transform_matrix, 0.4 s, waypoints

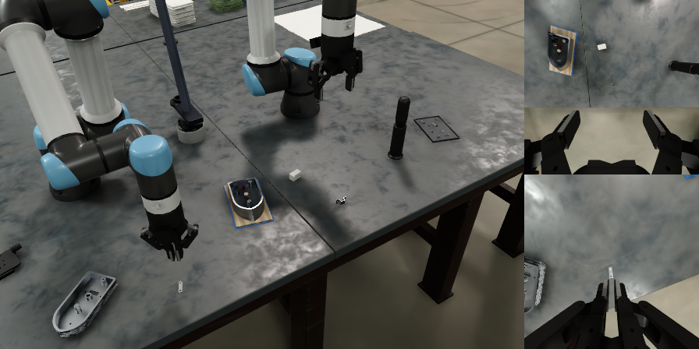R 588 -270 108, -1 0 -100, 46 89 -1, 8. L 516 221 336, 0 0 -100, 0 100 0, 85. Camera 1306 -400 865, -70 36 -62, 49 87 -5
right matrix: -0.889 0.457 -0.006 0.588 0.457 0.889 -0.003 -0.270 0.004 -0.005 -1.000 0.108; gripper: 0.008
left matrix: -1.000 -0.001 -0.001 0.516 -0.001 1.000 -0.004 0.221 0.001 -0.004 -1.000 0.336; gripper: 0.085

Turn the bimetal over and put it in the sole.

right matrix: -0.939 0.345 -0.005 0.586 0.345 0.939 -0.003 -0.272 0.004 -0.005 -1.000 0.054; gripper: 0.009
left matrix: -1.000 0.000 -0.001 0.516 0.000 1.000 -0.004 0.221 0.001 -0.004 -1.000 0.336
